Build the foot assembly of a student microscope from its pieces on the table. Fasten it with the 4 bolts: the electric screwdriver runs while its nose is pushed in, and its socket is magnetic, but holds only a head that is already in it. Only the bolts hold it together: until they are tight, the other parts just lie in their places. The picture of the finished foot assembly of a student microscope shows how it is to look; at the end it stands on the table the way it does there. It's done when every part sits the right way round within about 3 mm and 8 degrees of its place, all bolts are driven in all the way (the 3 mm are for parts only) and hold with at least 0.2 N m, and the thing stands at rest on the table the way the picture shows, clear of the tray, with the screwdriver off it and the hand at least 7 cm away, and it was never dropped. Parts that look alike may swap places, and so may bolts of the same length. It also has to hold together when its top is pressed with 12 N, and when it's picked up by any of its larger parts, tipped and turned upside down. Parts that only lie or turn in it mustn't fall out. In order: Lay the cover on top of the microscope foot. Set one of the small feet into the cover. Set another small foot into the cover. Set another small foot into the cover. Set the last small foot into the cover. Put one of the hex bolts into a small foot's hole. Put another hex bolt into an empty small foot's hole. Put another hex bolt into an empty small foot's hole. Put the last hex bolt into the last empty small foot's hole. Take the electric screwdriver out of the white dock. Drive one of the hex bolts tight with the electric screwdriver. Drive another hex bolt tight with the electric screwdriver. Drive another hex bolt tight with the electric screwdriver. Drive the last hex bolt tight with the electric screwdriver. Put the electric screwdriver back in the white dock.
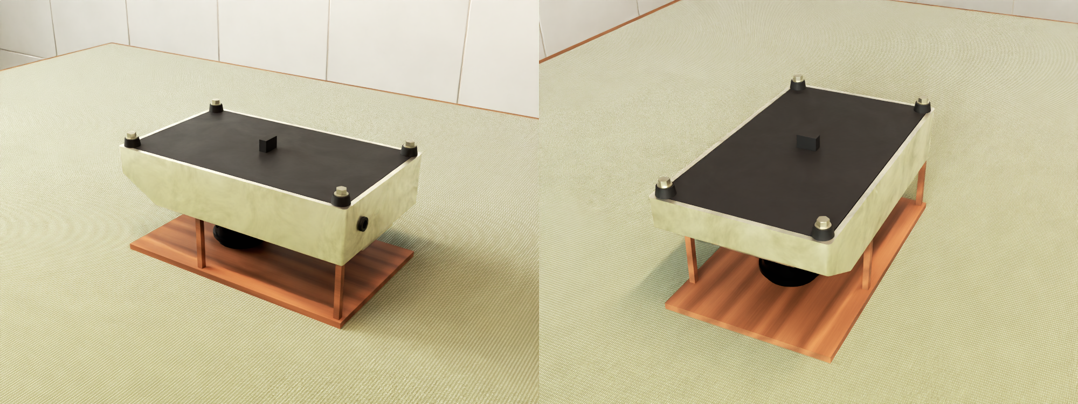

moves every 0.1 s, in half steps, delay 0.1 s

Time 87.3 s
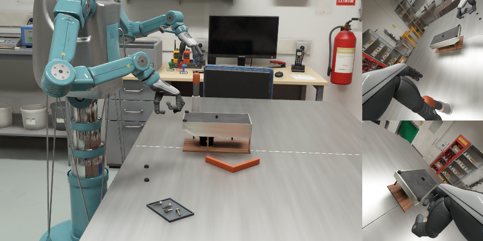C516 R489612649505600502599495516016t517526606i517568608m506544574e403571602 L510585789500600500424500565096t515512623i521394624m504394625e433555840

R457526404498536501500
R460536408498536501500
R462550411497534500500
R462560418499532498500
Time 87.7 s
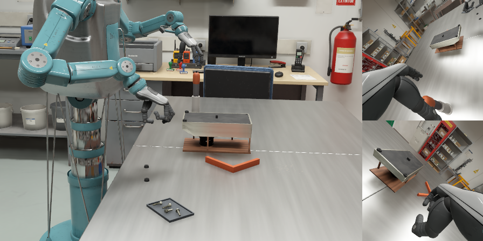C516 R480617629504600500599496491016t517526606i517568608m506544574e388563598 L510585789500600500424500565096t515512623i521394624m504394625e433555840

R465570428500530500500
R469576440498526501500
R479574463498518501500
R491564484
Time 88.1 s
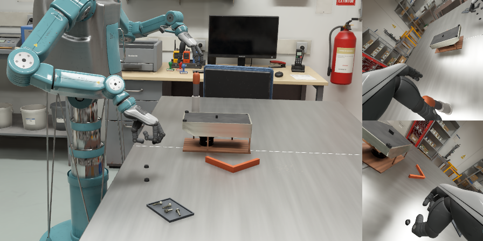C516 R473631614504600499595496470016t517526606i517568608m506544574e379565604 L510585789500600500424500565096t515512623i521394624m504394625e433555840

R498538497499502498500
R500514500
hold
hold
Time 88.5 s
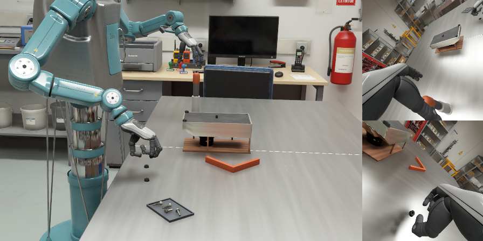C516 R471640611505600499594495466016t517526606i517568608m506544574e378569609 L510585789500600500424500565096t515512623i521394624m504394625e433555840

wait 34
R500502500
R501514502
R504528505500502500500
R505532506
